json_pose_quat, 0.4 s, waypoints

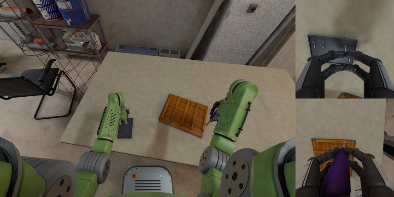R 405 -383 949, 0 0 -100, -94 34 0, 11, tips 19 -20 145, 18 7 145, -18 7 145, -18 -20 146. L 453 158 806, 1 -3 -100, 100 7 1, 0, tips 18 7 130, 18 -7 130, -18 -6 130, -18 6 130. Base. Head 0 56. Camera 104 -1 1593, 56 0 -83, 0 -100 0
{"right": {"position": [0.405, -0.383, 0.949], "rotation": [0.002, 0.574, -0.819, -0.001], "gripper": 0.011, "thumb": [0.019, -0.020, 0.145], "index": [0.018, 0.007, 0.145], "middle": [-0.018, 0.007, 0.145], "ring": [-0.018, -0.020, 0.146]}, "left": {"position": [0.453, 0.158, 0.806], "rotation": [0.012, 0.682, 0.731, -0.007], "gripper": 0.000, "thumb": [0.018, 0.007, 0.130], "index": [0.018, -0.007, 0.130], "middle": [-0.018, -0.006, 0.130], "ring": [-0.018, 0.006, 0.130]}, "base": [0.000, 0.000, 0.000], "head": [0.000, 0.977]}

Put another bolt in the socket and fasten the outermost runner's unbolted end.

{"right": {"position": [0.406, -0.383, 0.951], "rotation": [0.001, 0.574, -0.819, 0.000], "gripper": 0.000, "thumb": [0.017, -0.002, 0.138], "index": [0.021, -0.019, 0.129], "middle": [-0.015, -0.015, 0.132], "ring": [-0.016, 0.006, 0.134]}, "left": {"position": [0.451, 0.158, 0.808], "rotation": [0.007, 0.880, 0.475, -0.012], "gripper": 0.001, "thumb": [0.019, 0.005, 0.129], "index": [0.018, -0.003, 0.128], "middle": [-0.018, 0.000, 0.127], "ring": [-0.018, 0.001, 0.128]}, "head": [0.001, 0.986]}
